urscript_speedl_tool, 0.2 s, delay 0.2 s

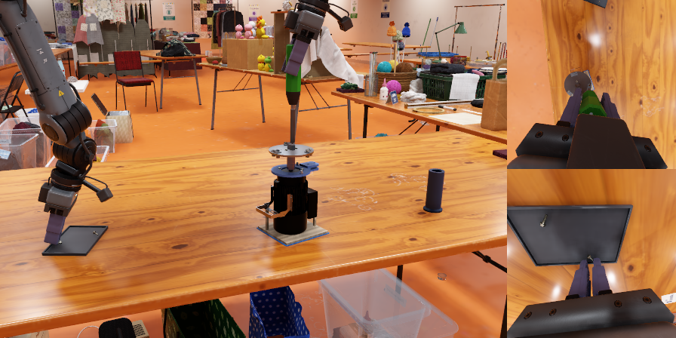R -448 453 1001, -33 94 -4, 14 0 -99, 11. L 82 100 1111, -34 94 -3, -8 0 100, 37. Base. Camera 1236, 0 29 96, 100 1 0

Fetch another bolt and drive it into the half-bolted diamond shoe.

speedl(in_tool([0.000, 0.000, 0.000, 0.00, 0.00, 0.00]), a=5) # right
rq_move(226) # right
speedl(in_tool([0.000, 0.000, 0.000, 0.00, 0.00, 0.00]), a=5) # left
rq_move(255) # left
set_base([0.000, 0.000, 0.00])
